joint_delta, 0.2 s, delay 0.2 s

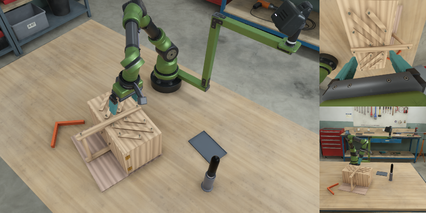R joints 20 30 65 81 -77 114 103, 409 121 1031, 7 -24 -97, 99 -10 9, 94. Camera 813 622 1745, -50 -41 -76, -63 77 0

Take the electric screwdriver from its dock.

R420495466478411549255500
